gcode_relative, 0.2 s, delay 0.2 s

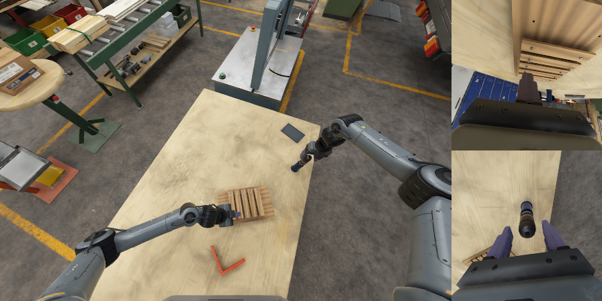R 543 -445 189, -1 0 -100, -22 -97 1, 62. L 265 -58 98, 8 -63 -77, 99 13 0, 0. Base. Head 0 64. Camera 222 0 930, 44 0 -90, 0 -100 0

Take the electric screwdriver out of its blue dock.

T1 G91 G1 X-0.1 Y0.1 Z-17.4
